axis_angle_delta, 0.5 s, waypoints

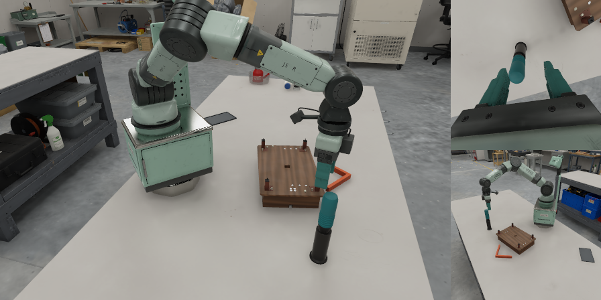R 496 238 255, 1 0 -100, -56 83 0, 60. Camera 920 -245 697, -76 39 -52, 46 89 -2

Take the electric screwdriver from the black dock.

position: 3.5 -0.8 -0.3; rotation: -0.04 0.05 -1.00 7.5
